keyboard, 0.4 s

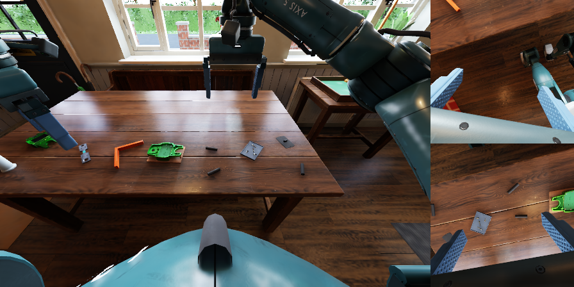R 43 160 366, 0 100 0, -100 0 0, 110. L -329 182 227, 1 100 -1, 87 -1 -50, 110. Base. Head 0 43. Camera 527, 0 68 73, 100 0 0

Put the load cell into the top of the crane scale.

B 27 31 0.0
